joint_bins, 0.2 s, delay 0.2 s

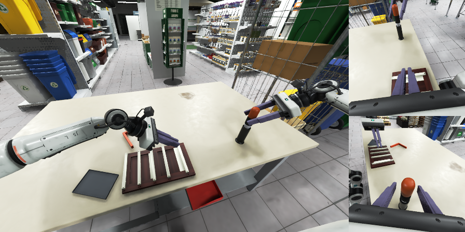R joints 45 80 -41 63 -50 82 -82, 486 -501 175, 40 64 -65, 85 -53 0, 70. L joints 79 22 -88 89 -74 46 -36, 467 -118 131, -3 -74 -67, -100 3 0, 8. Torso joints 313. Base. Head -16 38. Camera 153 -24 535, 76 -22 -62, -27 -96 0

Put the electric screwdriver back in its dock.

137 129 132 116 123 145 126 140 128 128 128 128 128 128 128 18 128 128 128 128 128 128
